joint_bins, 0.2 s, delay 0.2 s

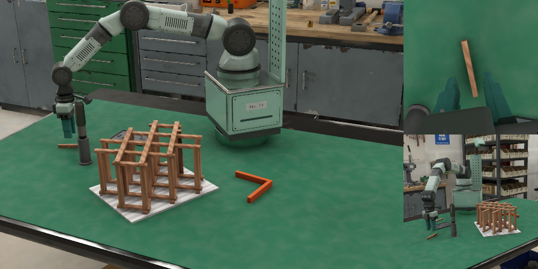R joints 15 70 7 62 -9 49 14, 609 -158 62, 0 0 -100, -36 -93 0, 34. Camera 739 1894 896, -27 -88 -40, -95 31 -3

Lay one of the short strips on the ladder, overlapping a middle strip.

128 131 128 128 128 125 128 65
